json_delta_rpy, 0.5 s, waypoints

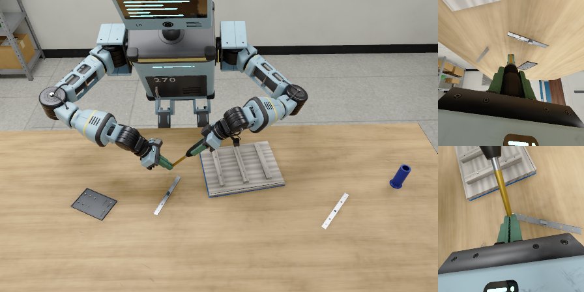R 485 -27 842, 1 64 -77, 100 -1 0, 2. L 488 82 938, -2 -70 -71, 97 -19 16, 29. Base. Camera 1349 127 1871, -68 3 -73, 5 100 0

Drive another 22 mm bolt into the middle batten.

{"right": {"position": {"x": 0.0, "y": 1.0, "z": 0.0}, "grip": 0.15}, "left": {"position": {"x": -0.1, "y": -0.5, "z": 0.3}, "rotation": {"roll": -0.1, "pitch": -0.2, "yaw": -0.1}, "grip": 0.00}, "base": {"forward": 0.0, "left": 0.1, "turn_left": 0.0}}
